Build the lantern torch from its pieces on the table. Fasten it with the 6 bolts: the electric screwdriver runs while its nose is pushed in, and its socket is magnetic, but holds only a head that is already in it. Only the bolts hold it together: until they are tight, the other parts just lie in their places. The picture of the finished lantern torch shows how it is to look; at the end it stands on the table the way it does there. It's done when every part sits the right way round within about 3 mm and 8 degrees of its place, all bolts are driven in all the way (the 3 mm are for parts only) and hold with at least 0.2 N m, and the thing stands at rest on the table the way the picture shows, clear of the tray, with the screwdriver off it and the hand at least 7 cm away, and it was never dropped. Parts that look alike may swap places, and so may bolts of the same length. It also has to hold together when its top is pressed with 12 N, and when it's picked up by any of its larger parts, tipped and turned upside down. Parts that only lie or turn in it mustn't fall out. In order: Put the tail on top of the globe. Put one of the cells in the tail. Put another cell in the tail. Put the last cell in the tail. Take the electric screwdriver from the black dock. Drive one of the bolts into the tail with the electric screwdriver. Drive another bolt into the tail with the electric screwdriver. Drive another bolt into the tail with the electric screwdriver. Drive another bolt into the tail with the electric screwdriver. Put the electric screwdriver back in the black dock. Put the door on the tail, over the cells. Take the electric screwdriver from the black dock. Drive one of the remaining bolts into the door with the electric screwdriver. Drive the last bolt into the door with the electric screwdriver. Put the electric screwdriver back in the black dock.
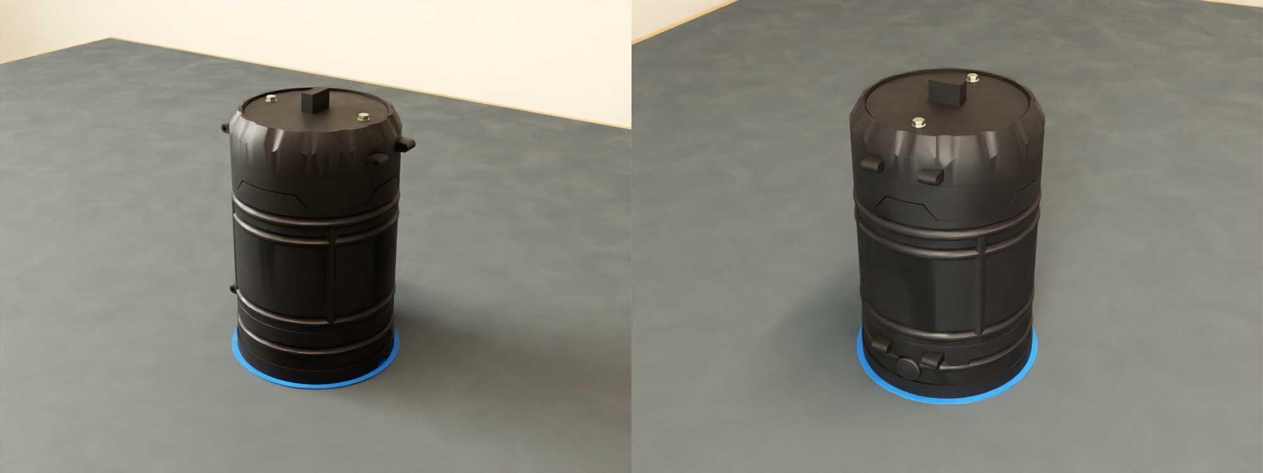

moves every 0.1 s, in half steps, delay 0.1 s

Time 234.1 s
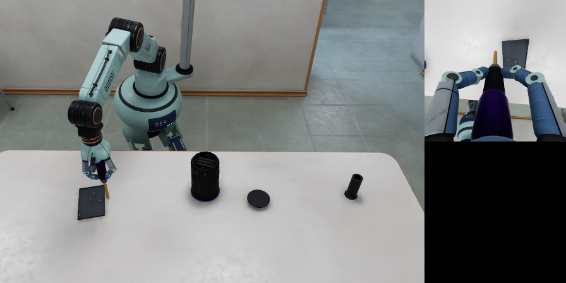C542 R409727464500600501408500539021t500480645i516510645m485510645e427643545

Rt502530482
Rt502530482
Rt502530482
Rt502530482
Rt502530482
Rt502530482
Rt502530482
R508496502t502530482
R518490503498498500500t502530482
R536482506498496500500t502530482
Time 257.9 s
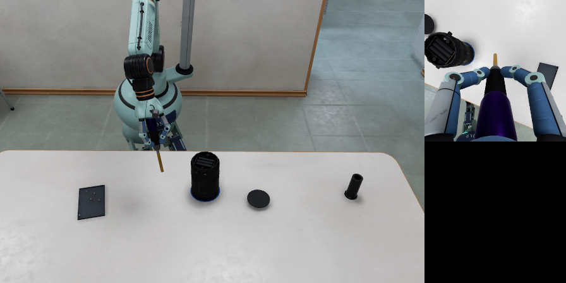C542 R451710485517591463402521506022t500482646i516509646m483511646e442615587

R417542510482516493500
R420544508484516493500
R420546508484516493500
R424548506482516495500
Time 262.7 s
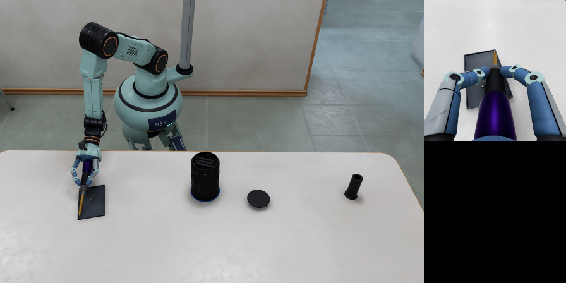C542 R382762485497544411414545525022t500482646i517508646m483510646e403649546

R498500494
R498502494
R498500500500500500500
R498500500502502500500
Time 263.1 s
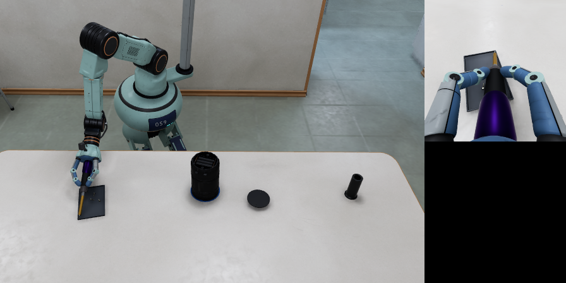C542 R382762484497545411414545525022t500482646i517508646m483510646e403649546

hold
hold
hold
hold
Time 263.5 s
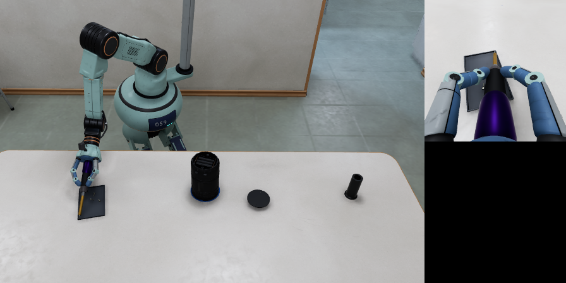C542 R382762484497545411415545526022t500482646i517508646m483510646e403649546

hold
Ri462481467
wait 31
R496502500504500506500
R496502498503494518500
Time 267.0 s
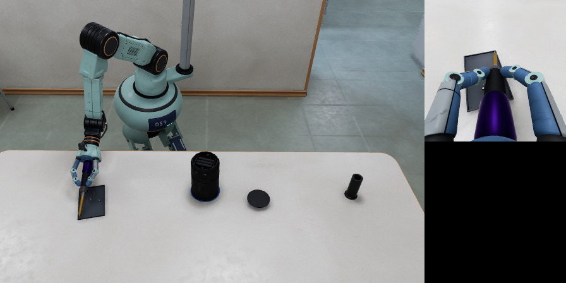C542 R382762484497545411415545525022t500482646i516508646m483510646e403649546

R498502498503490526500
R498502498505488528500
R498502498505488528500
R498502498503488530500
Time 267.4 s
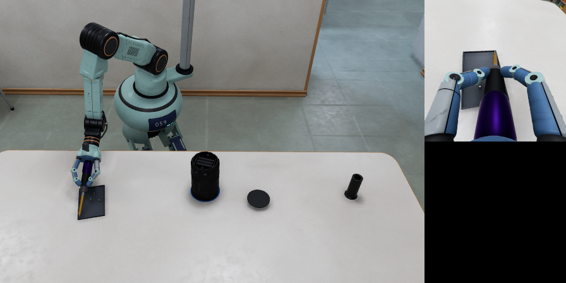C542 R382762484497545411407531519022t500482646i516508646m483510646e403649546

R498502498503488530500
R498502498505488530500
R496502498505488530500
R496502498505488530500
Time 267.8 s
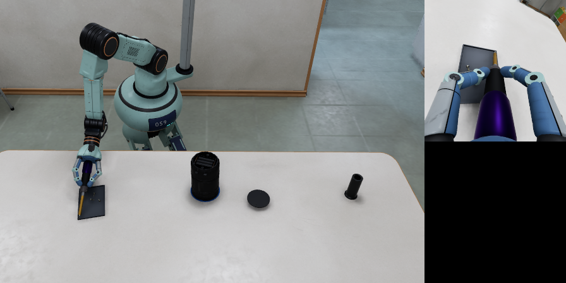C542 R382762484497544410401510509022t500482646i516508646m483510646e403649546

R498502498503488528500
R498502498503490528500
R496500498503492522500
R496500498
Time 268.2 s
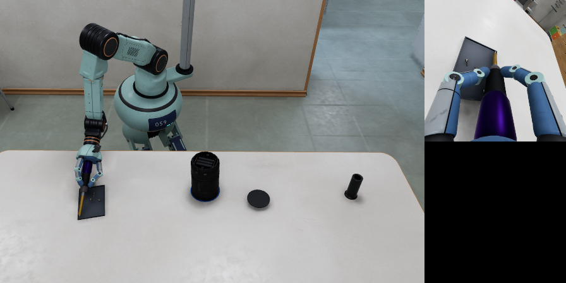C542 R382762484496544410401489499022t500482646i517508646m483510646e403650546

hold
hold
hold
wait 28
R498500498502504500500
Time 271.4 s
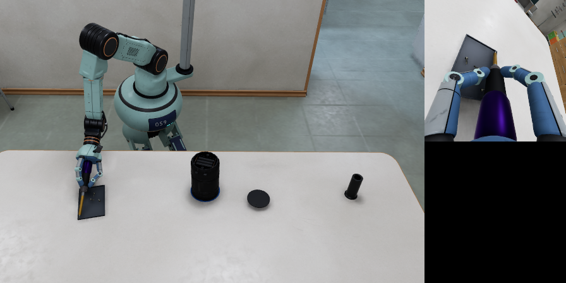C542 R382762484497544410401485496022t500482646i517508646m483510646e403650546

R498500498502510490500
R496500498503514480500i461482468
R496502498501516474500
R496502498501518470500
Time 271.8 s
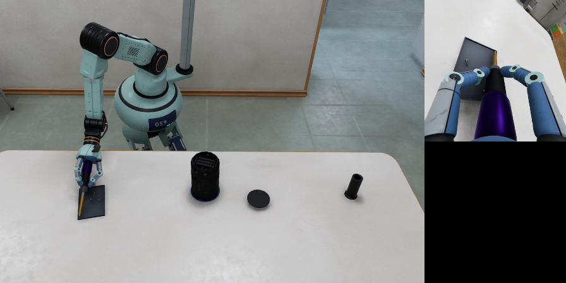C542 R382762484497544410400495501022t500482646i517508646m483510646e403649546

R496502498501518470500
R498500498501518470500
R498502498501518470500
R498502498501518470500
